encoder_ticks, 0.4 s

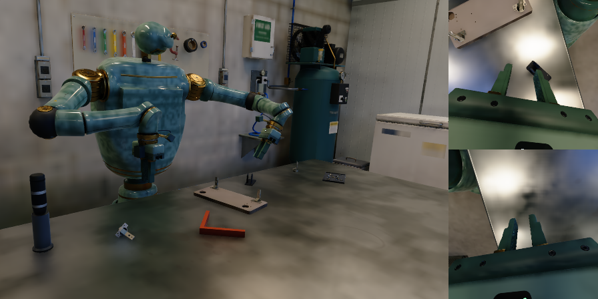R joints 75 44 -78 125 111 -117 18, 392 -165 109, 0 -1 -100, 99 16 0, 22. L joints 65 71 -62 99 138 -97 112, 439 329 133, -12 -49 -86, -88 46 -14, 41. Torso joints 280. Base. Camera 1355 -698 447, -72 66 -21, 66 75 4
2898,2550,1156,3468,3309,712,2256,22,2787,2853,1340,3172,3617,941,3320,41,280,0,0,2048

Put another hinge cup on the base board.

2899,2550,1156,3467,3309,712,2257,22,2768,2930,1354,3116,3593,895,3186,33,280,0,0,2048
